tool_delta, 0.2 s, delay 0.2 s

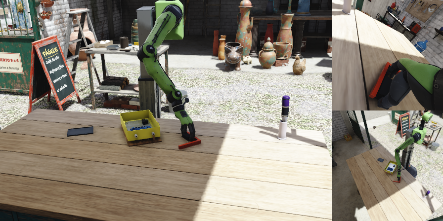R 91 808 1687, -1 100 0, 50 0 -87, 69, tips 15 5 124, 24 89 126, 6 89 125, -10 40 66. Base. Camera 1590, -1 37 93, 100 3 0

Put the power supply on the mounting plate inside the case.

R501500505500500500501t500499500i500500500m500500500r500500500 B500500500
